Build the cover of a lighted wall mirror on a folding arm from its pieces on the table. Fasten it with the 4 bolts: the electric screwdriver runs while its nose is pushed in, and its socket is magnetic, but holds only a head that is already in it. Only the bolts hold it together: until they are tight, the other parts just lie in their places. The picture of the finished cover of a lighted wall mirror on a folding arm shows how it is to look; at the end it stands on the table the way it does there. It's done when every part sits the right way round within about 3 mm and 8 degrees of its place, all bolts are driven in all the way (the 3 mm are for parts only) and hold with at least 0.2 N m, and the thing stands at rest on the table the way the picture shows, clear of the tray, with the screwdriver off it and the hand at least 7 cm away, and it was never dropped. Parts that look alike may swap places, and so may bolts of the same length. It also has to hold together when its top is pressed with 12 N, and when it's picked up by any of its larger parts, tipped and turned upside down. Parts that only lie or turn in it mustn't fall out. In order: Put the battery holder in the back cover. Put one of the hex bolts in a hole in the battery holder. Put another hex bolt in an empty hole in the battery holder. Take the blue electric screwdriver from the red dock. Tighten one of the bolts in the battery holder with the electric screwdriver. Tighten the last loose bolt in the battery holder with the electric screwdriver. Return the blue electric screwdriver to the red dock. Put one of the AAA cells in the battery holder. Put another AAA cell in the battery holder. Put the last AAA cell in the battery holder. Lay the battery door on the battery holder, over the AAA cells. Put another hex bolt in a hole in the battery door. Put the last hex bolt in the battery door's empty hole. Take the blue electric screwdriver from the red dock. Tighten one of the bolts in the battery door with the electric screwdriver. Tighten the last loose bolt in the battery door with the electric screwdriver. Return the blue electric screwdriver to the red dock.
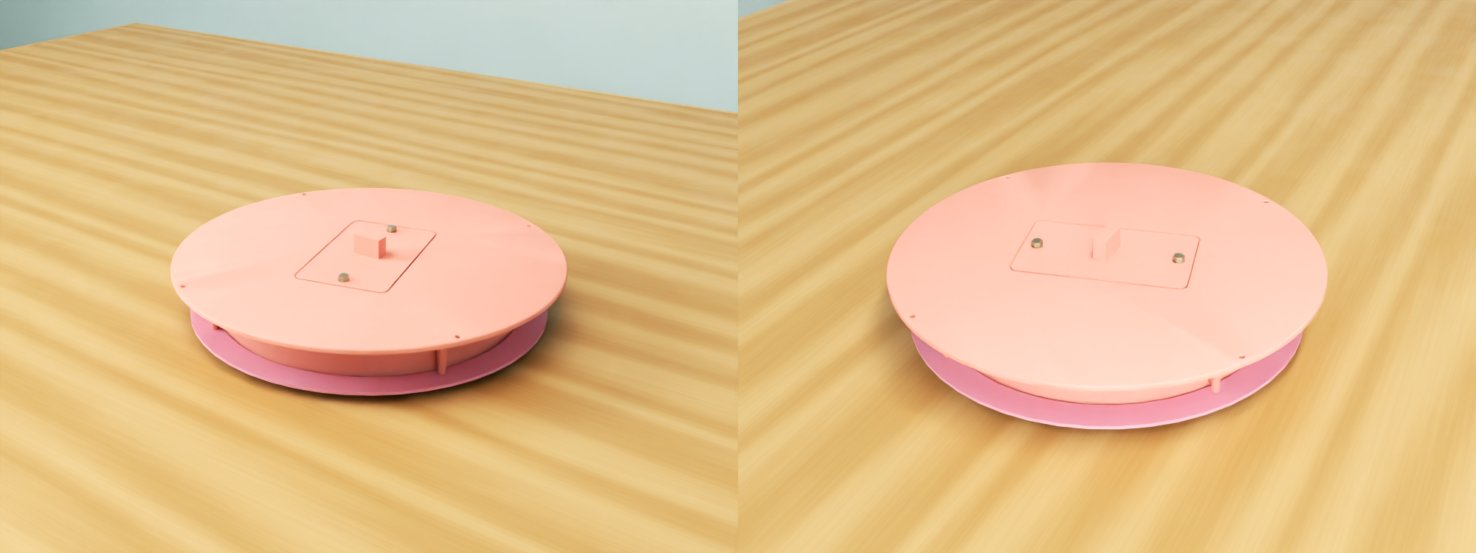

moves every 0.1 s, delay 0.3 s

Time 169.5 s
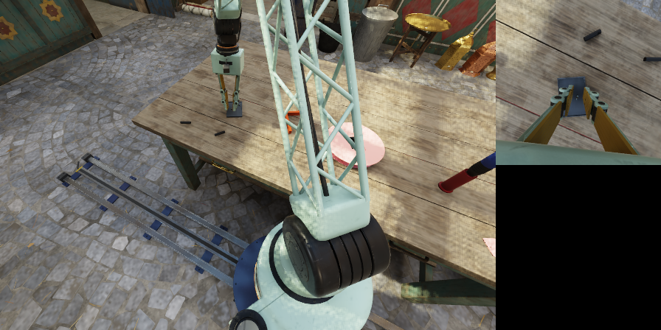C556 R476655442498599489401500517024e501482379

R500503500
R500504500
R500504499
R500505499
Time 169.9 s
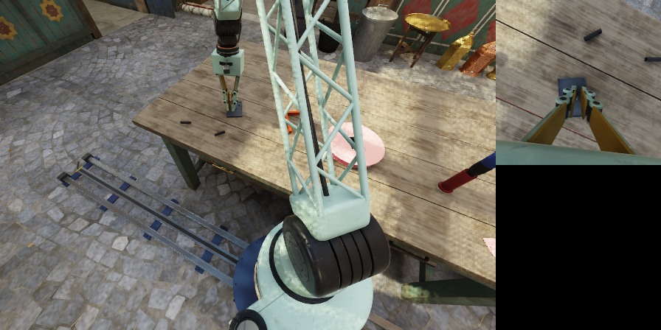C556 R476656442498599489401500517011e501482380

R500505499
R500504500
hold
hold
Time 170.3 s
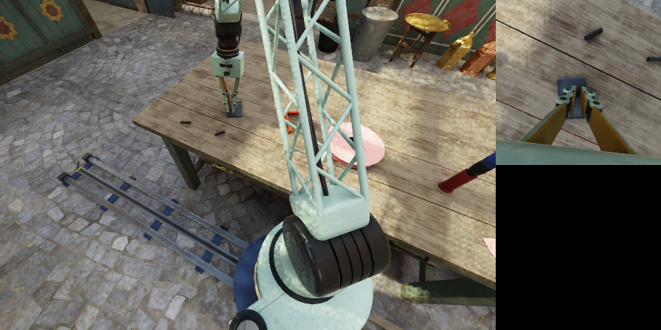C556 R476658441498599489401500517011e501483380

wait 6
R500500499500500500489
hold
R500500500
hold
hold
